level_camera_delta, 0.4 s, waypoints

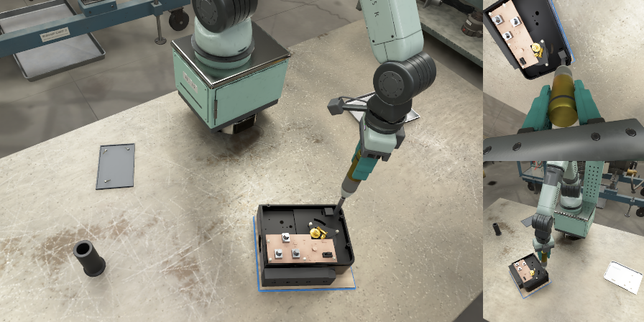R 293 585 443, 1 100 -7, 18 7 98, 33. Camera 829, 6 80 60, 100 -8 0

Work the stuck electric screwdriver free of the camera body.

R500505501499500501467
